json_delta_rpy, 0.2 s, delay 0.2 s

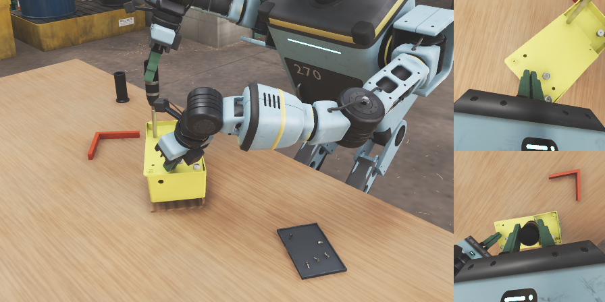R 584 -178 278, 34 -15 -93, -57 -82 -8, 33. L 657 -20 126, 1 -57 -82, -100 0 -1, 2. Base. Camera 1160 668 656, -61 -61 -51, -71 70 0

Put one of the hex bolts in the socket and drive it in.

{"right": {"position": {"x": -3.3, "y": 4.0, "z": 0.2}, "rotation": {"roll": -0.9, "pitch": -0.8, "yaw": -0.1}, "grip": 0.21}, "left": {"grip": 0.06}}
